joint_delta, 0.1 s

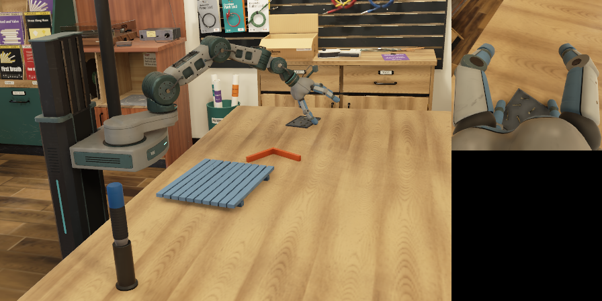R joints -53 5 56 61 21 20 149, 696 548 821, 67 23 -70, -24 -83 -51, 155, tips 0 -89 158, 89 0 158, 0 85 159, -87 0 158. Torso joints 474. Base. Camera 994 -1666 1400, -30 90 -32, 95 30 -5

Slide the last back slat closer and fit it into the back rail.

R496503486533498487506505t500501500i499500500m500505498r497500499 B500500500
